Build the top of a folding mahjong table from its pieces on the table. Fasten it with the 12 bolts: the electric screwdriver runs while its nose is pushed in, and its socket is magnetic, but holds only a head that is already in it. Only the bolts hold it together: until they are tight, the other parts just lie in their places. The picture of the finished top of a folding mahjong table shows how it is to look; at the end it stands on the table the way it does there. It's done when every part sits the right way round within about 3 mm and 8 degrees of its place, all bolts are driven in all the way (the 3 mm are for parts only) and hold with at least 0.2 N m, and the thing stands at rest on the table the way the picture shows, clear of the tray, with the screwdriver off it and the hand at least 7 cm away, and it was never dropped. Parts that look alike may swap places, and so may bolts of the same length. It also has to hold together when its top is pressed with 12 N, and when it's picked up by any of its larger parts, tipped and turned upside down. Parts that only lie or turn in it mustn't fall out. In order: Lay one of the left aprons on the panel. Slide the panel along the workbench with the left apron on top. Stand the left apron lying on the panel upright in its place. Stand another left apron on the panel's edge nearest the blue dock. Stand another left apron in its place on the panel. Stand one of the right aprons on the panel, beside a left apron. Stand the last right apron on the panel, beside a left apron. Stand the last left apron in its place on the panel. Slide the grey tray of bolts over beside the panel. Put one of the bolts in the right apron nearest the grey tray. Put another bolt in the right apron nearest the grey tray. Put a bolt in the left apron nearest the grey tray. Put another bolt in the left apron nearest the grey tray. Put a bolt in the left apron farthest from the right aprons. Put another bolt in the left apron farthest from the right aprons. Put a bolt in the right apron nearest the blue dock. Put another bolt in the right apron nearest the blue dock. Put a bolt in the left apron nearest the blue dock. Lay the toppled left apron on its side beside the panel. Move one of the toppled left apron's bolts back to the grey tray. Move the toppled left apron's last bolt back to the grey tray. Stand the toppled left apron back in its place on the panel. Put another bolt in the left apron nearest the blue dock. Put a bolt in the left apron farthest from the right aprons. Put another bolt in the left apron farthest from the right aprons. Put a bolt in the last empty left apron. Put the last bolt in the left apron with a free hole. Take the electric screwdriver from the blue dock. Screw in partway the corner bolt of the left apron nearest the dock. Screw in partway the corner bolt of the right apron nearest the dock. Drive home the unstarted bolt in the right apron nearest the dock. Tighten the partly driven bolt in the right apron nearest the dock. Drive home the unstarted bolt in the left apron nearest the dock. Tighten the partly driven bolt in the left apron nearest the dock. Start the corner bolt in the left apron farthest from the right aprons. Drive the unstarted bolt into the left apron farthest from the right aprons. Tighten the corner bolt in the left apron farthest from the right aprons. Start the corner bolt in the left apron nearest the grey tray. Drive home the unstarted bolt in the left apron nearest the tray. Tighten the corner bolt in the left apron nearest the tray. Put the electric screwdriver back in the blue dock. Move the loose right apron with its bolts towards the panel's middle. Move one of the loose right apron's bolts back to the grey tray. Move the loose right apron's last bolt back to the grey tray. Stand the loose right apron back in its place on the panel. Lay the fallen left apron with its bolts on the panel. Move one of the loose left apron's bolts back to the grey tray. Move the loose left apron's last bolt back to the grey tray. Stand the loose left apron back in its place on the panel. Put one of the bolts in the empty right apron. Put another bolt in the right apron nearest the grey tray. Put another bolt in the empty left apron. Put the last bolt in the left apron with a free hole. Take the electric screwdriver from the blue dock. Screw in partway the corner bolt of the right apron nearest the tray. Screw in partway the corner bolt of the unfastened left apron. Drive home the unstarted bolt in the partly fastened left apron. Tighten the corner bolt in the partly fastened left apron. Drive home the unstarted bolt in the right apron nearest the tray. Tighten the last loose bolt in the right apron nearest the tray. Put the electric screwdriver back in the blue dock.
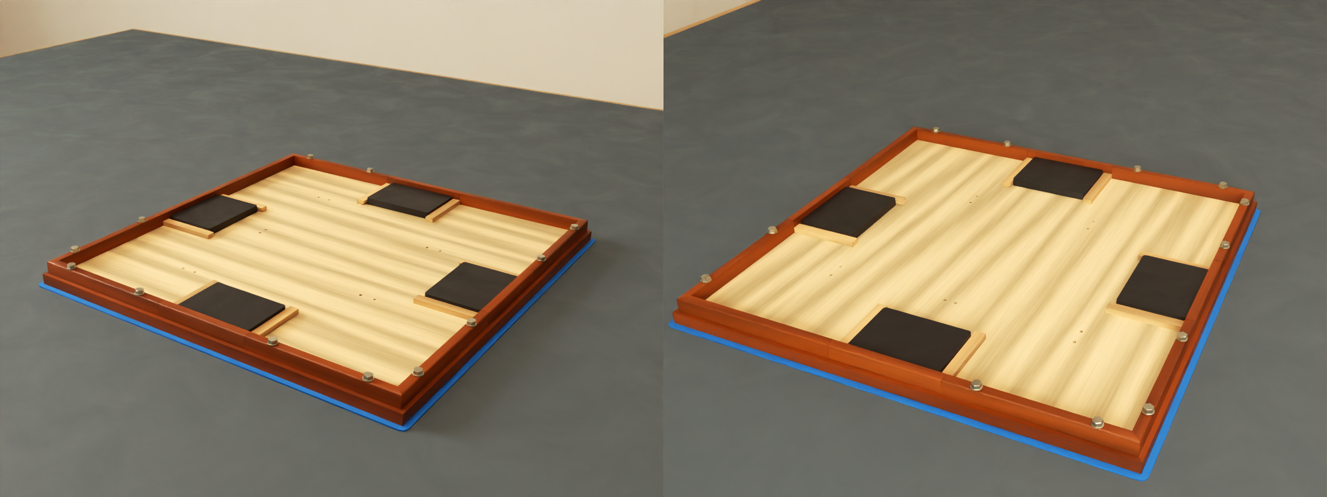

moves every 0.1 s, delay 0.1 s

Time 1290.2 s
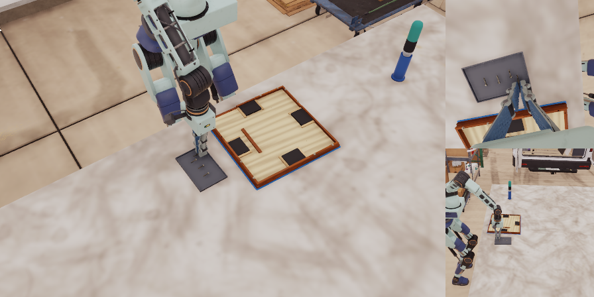C551 R482771466500600501444500583006e444636512

hold
hold
R500500500500500501514
R500500500500500501505
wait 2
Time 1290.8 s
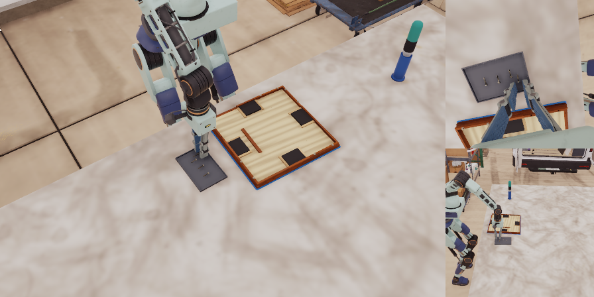C551 R482771466500600501444499583012e444636512

hold
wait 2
R500498500
R500495500500500500506
R500492500
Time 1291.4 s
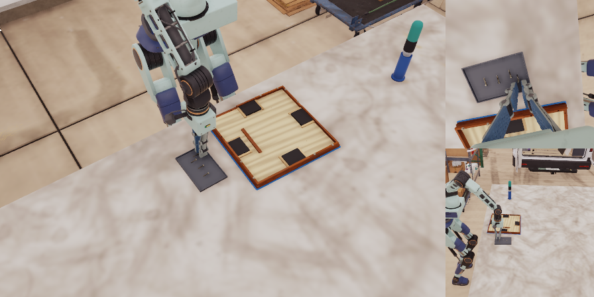C551 R482770466500600501444499583011e444636512

R500489500500500499525
R500486500
R500485500500500500535
R501487500
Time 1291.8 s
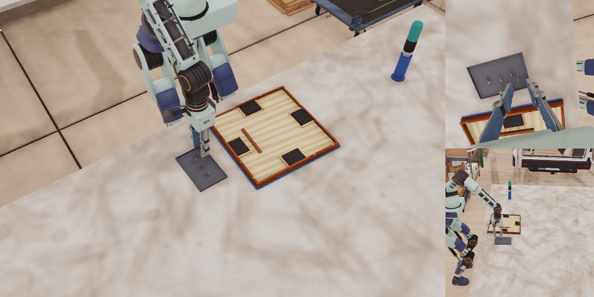C551 R482765466500600501444500583043e443632515

R500490500500500500520
R500493500
R500497500
R500499500
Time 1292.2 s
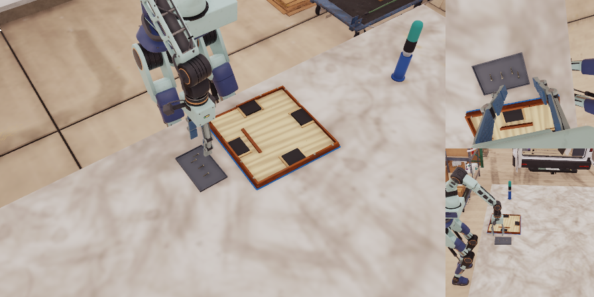C551 R482761466500600500444500583070e443630517

hold
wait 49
R500499500
R500497500
R500493500500501500504
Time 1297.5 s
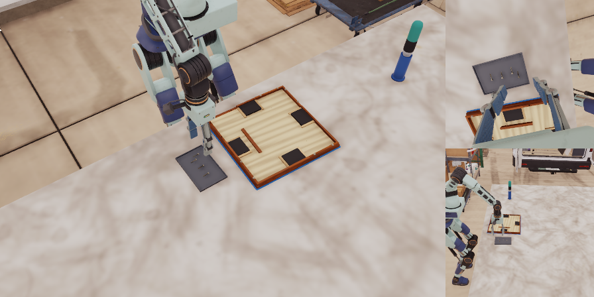C551 R482760466500600501444500583070e443630517

R502489501500504500500
R504486501500508500505
R508487502500517500500
R512490503501526500505e512492504
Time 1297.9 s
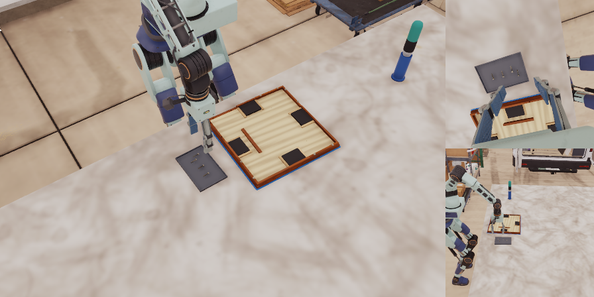C551 R483756467500600500452500588075e445626520

R515495504501533500500
R516499504500537500505
R517501505500538500500
R517501505500539500504
